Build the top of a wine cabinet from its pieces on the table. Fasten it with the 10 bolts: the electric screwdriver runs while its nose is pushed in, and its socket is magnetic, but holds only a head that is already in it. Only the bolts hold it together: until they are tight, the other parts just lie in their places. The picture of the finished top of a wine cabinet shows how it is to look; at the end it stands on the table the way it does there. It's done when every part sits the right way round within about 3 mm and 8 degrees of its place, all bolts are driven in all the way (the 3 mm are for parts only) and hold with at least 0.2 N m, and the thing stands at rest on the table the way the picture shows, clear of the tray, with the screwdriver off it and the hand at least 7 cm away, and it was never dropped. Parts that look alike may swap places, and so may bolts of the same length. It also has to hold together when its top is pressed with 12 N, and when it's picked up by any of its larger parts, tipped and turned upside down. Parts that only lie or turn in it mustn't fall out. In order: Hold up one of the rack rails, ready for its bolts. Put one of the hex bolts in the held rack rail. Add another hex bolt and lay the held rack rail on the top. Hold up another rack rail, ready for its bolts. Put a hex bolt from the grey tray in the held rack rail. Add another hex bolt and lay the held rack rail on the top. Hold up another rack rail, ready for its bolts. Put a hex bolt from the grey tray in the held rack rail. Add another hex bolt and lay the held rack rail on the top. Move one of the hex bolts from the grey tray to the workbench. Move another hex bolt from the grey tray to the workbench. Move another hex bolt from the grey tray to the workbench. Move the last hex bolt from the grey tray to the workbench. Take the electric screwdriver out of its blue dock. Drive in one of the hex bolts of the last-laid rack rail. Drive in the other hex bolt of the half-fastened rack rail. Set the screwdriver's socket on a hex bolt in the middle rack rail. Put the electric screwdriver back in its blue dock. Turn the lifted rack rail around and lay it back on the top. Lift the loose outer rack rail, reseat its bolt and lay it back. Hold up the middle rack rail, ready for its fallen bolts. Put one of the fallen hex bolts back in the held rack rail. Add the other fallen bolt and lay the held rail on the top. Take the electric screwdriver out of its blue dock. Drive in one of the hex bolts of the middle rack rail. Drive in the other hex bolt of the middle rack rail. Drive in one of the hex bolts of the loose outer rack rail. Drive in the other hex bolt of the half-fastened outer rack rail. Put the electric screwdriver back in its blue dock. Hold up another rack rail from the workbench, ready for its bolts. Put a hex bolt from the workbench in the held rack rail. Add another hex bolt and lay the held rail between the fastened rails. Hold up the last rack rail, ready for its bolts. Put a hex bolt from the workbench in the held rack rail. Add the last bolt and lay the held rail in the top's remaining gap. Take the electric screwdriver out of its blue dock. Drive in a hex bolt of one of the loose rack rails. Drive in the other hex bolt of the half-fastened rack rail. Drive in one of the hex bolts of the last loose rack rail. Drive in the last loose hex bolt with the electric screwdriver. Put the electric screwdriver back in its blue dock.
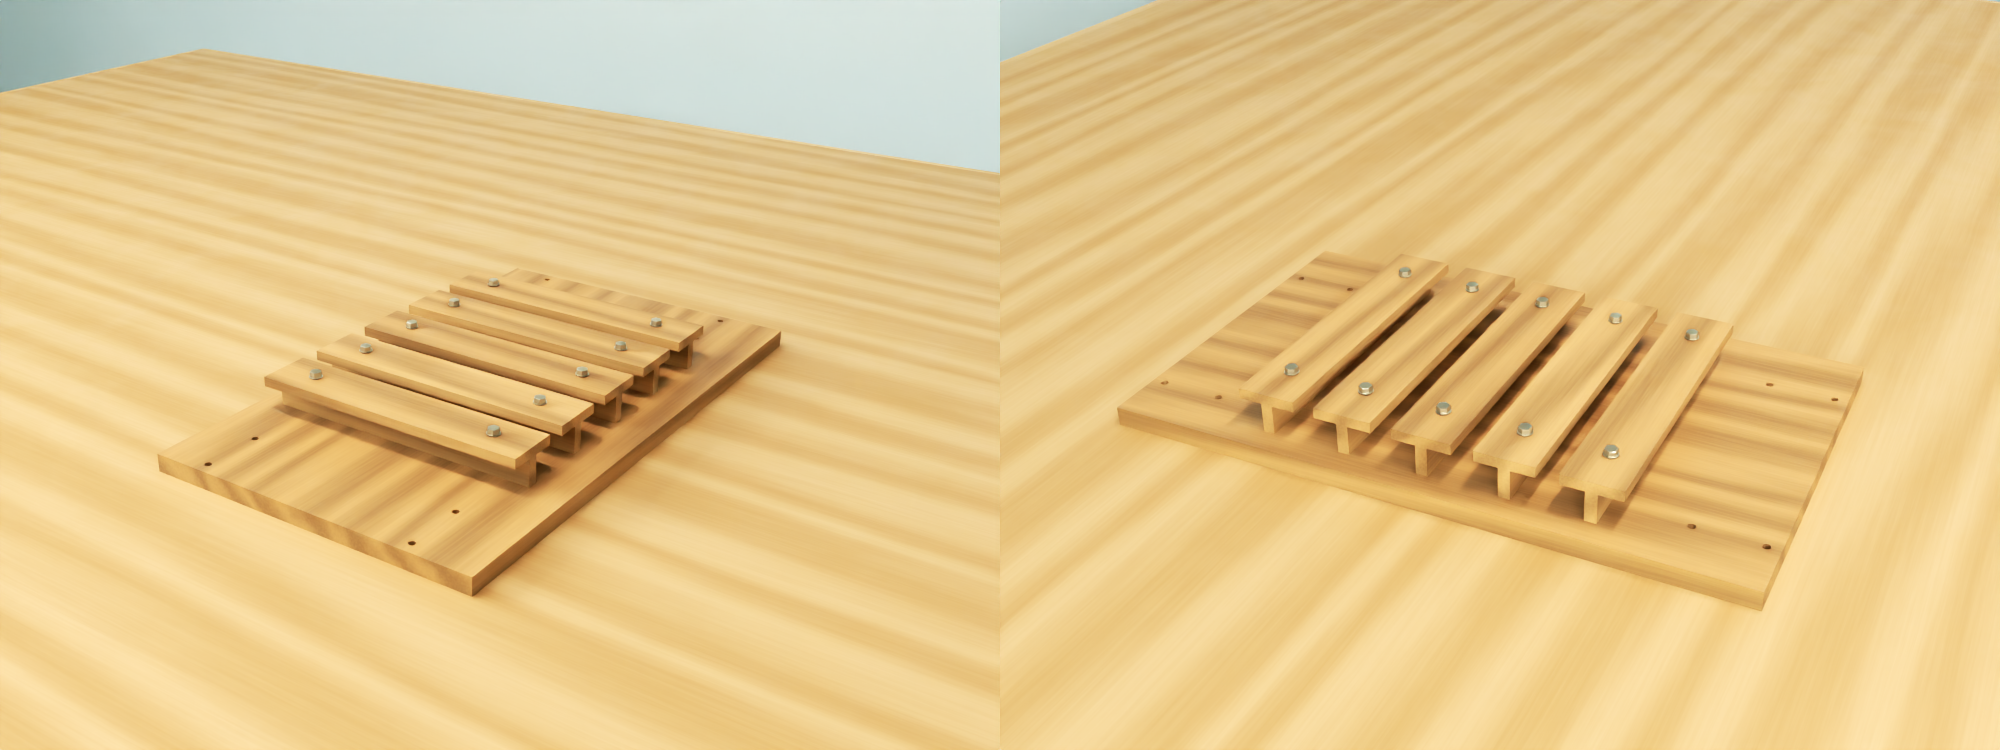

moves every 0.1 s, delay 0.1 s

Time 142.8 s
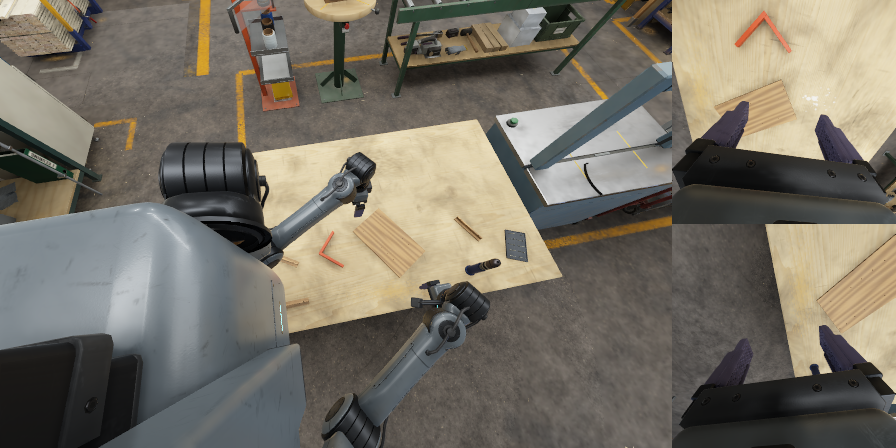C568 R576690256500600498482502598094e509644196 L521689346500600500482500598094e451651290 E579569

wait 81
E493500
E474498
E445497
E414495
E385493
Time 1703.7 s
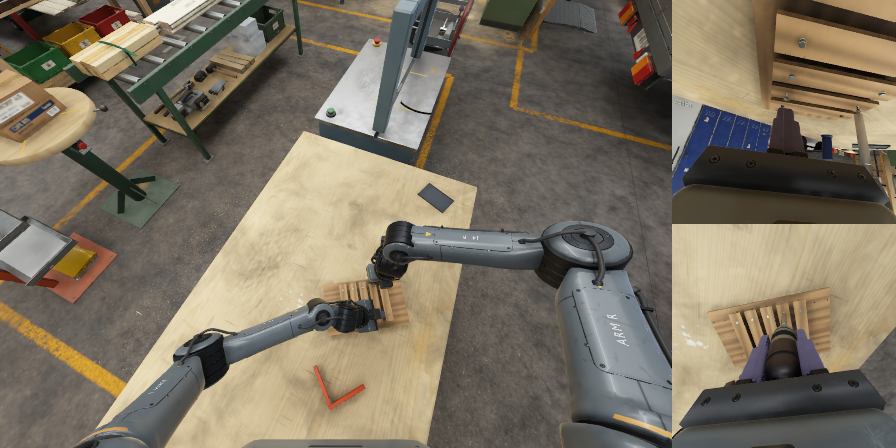C564 R535694290499600501599500513035e598588278 L543716264564577509486500599000e426645235 E500564

L500505500
L500504500
L500503500
L500502500
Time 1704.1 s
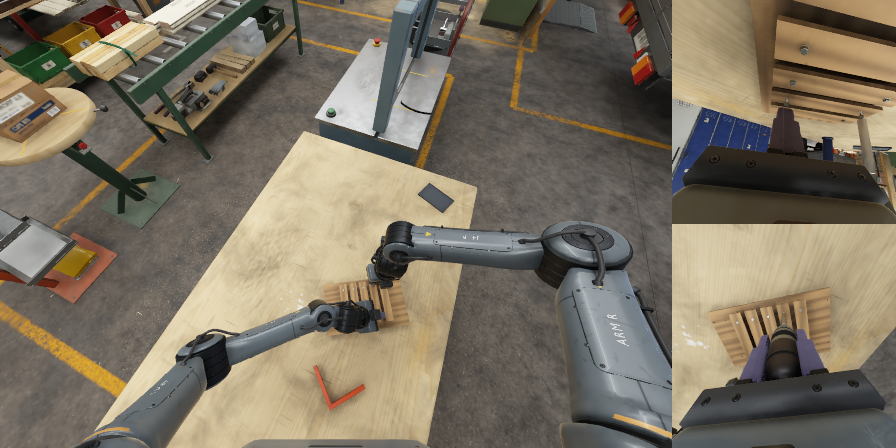C564 R535694290499600501599500513035e598588278 L543718264564577509486500599000e427645234 E500564

L500502501
hold
hold
hold
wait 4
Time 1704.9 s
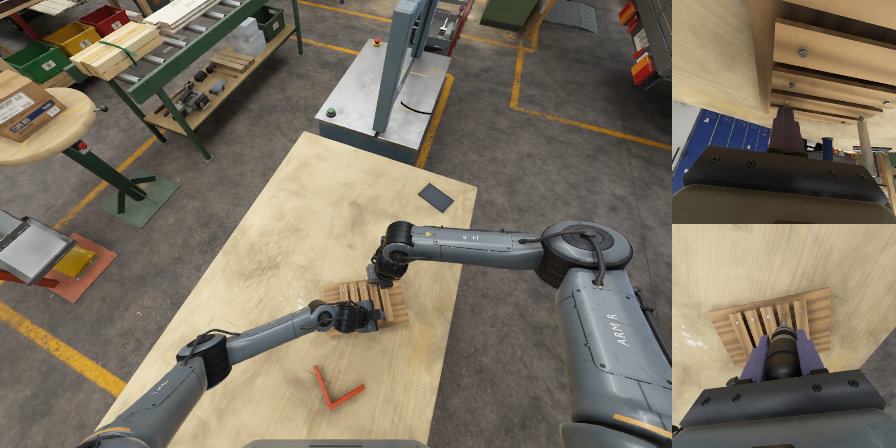C564 R535694290499600501599500513035e598588278 L543719264564577509486500599000e427645234 E500564

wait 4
L500501499
L500502499
L500503499
hold
hold
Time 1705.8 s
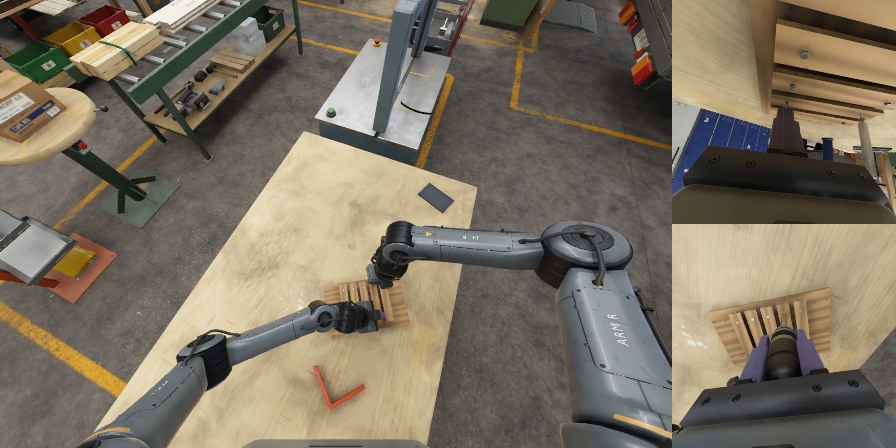C564 R535694290499600501599500513035e598588278 L543719264564576509486500599000e427645234 E500564

hold
hold
hold
hold
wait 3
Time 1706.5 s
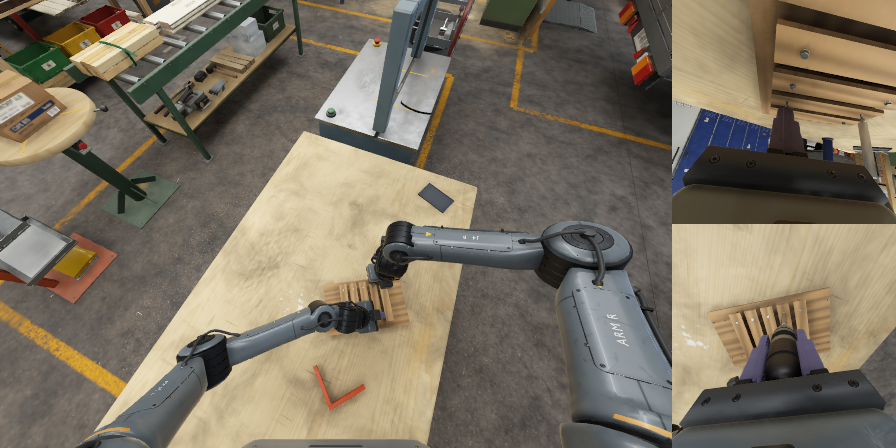C564 R535694290499600501599500513035e598588278 L543719264564576509486500599000e427645234 E500564

hold
hold
L499503500
L498504500
hold
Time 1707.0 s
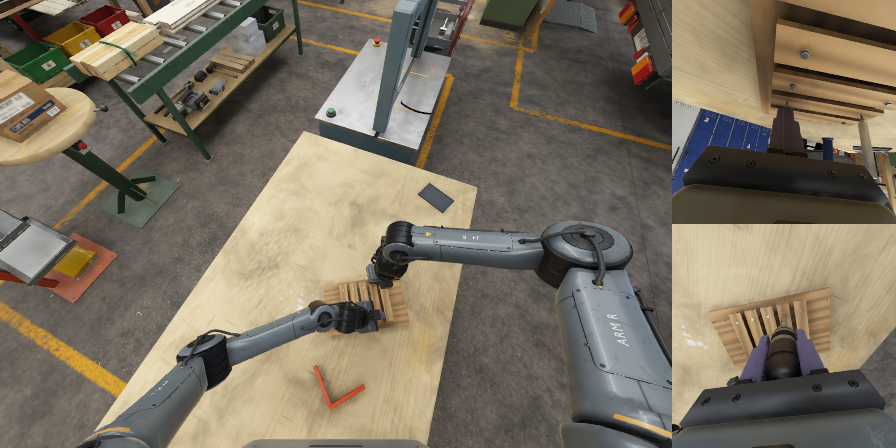C564 R535694290499600501599500513035e598588278 L543719264564576509486500599000e427645234 E500564

L498505499
L498506499
hold
hold
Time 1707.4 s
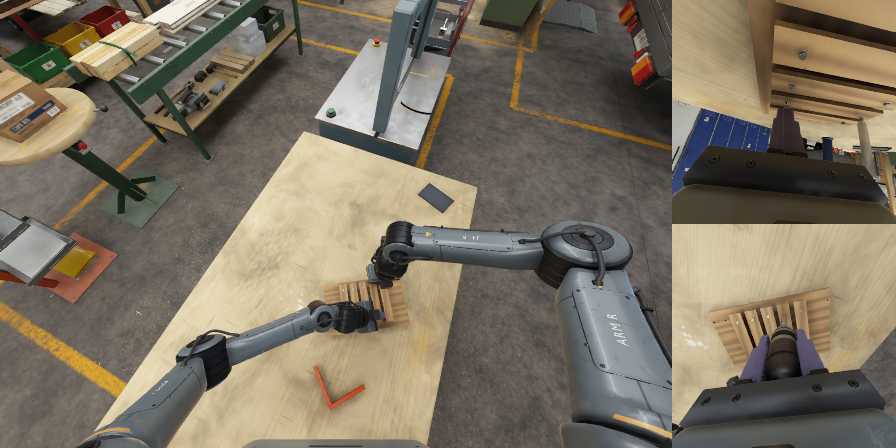C564 R535694290499600501599500513035e598588278 L543719264564576509486500599000e427645234 E500564

hold
hold
hold
hold
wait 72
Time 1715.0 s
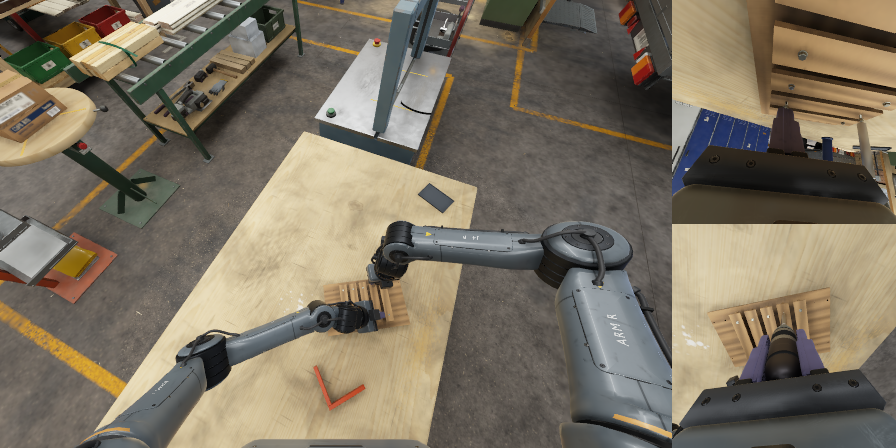C564 R535694290499600501599500513035e598588278 L543719264564576509486500599000e427645234 E500564

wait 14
R500500499
R500502499
R500502500
R500502500
R500502500
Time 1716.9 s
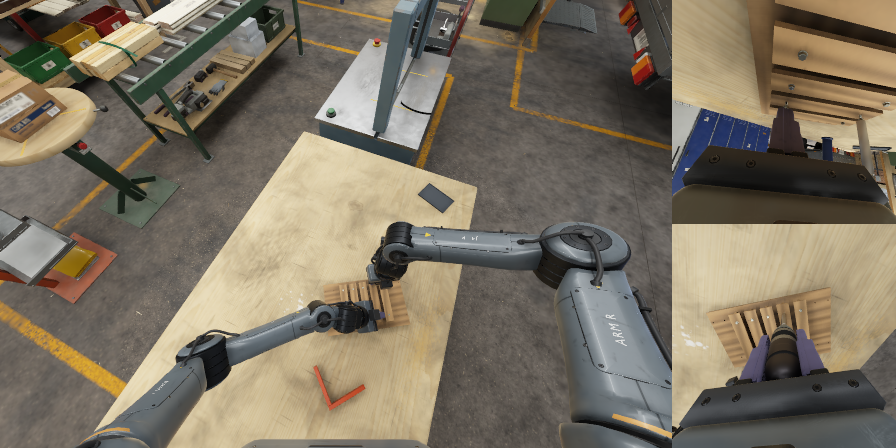C564 R535694290500600501599500513035e598589278 L543719264564576509486500599000e427645234 E500564

hold
R500503499
hold
hold
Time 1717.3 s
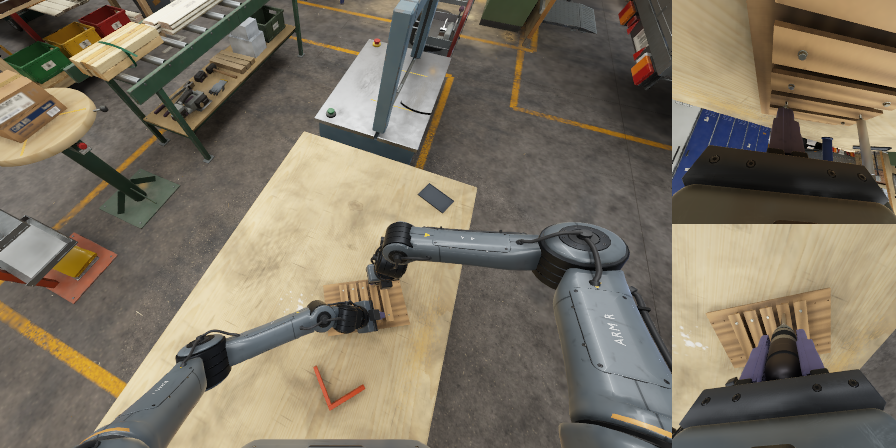C564 R535695290500600501599500513035e598589278 L543719264564576509486500599000e427645234 E500564

R500503499
hold
hold
hold
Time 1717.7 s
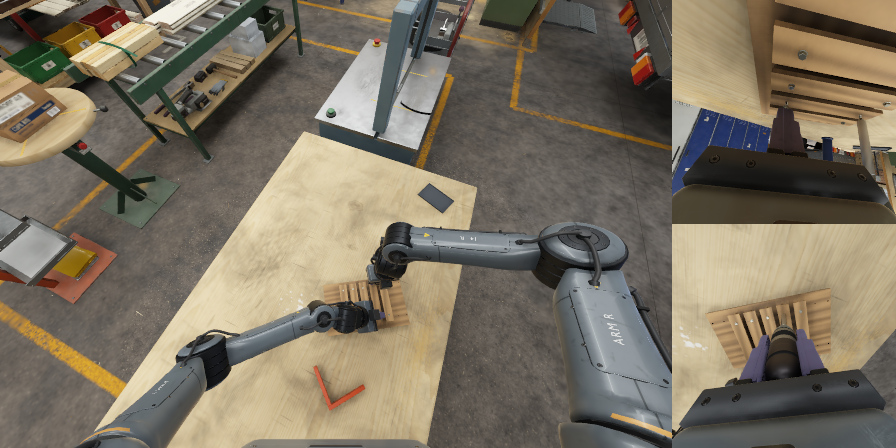C564 R535695290500600501599500513035e598589278 L543719264564576509486500599000e427645234 E500564

hold
hold
hold
hold
Re506518491
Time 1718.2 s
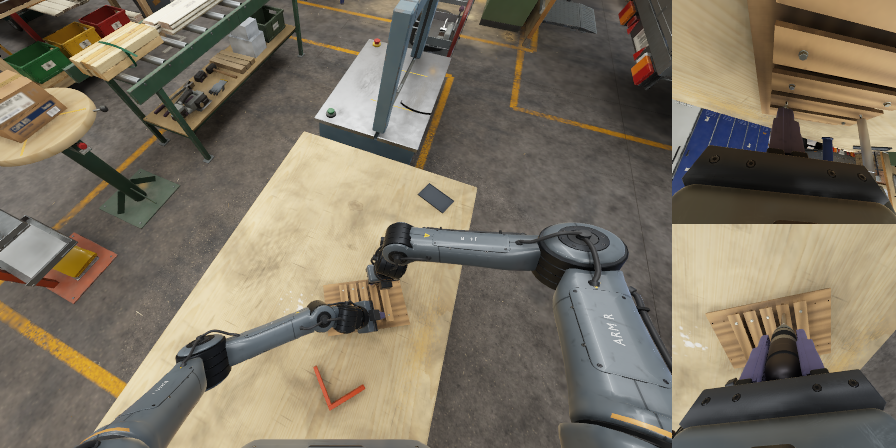C564 R535695290500600501599500513035e598589278 L543719264564576509486500599000e427645234 E500564

R500502499
R500503499
R500503500
hold
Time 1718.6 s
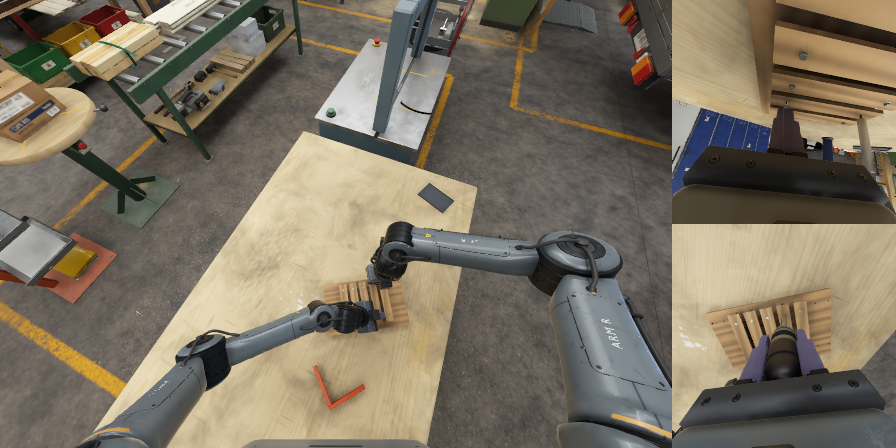C564 R535695290500600501599500513035e599593276 L543719264564576509486500599000e427645234 E500564

R500503499
hold
hold
hold
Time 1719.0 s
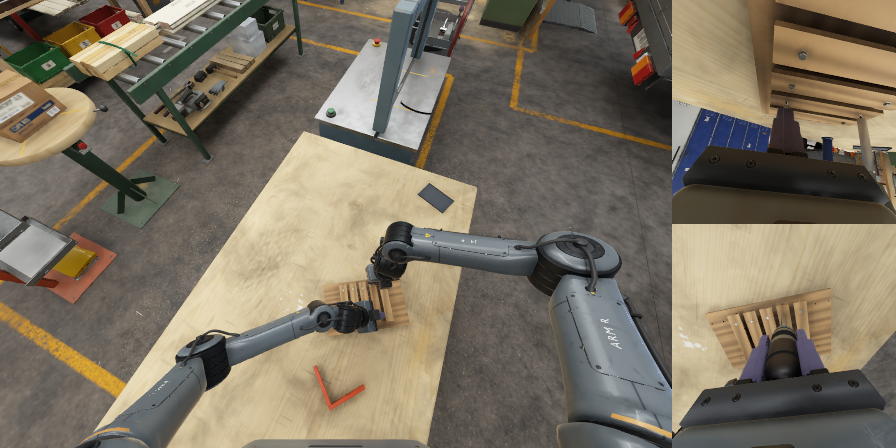C564 R535696290500600501599500513035e599594276 L543719264564576509486500599000e427645234 E500564

hold
R500503499
R500504499
R500505500
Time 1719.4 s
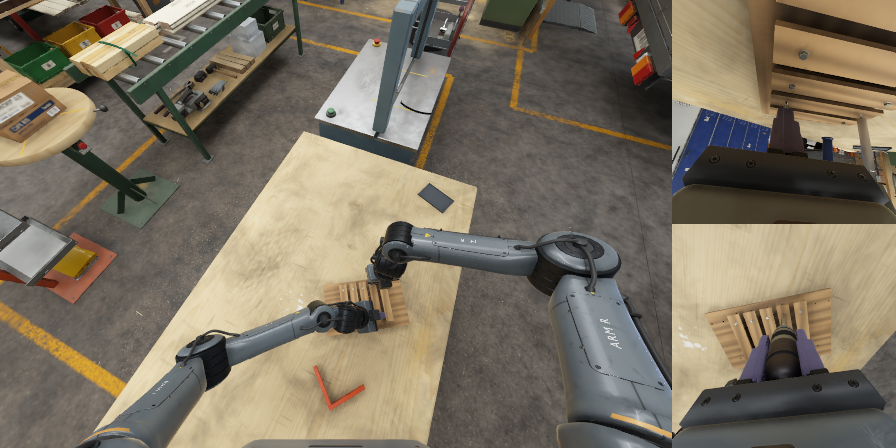C564 R535696290500600501599500513035e599594276 L543719264564576509486500599000e427645234 E500564

R500505500
hold
R500504499
R500505499
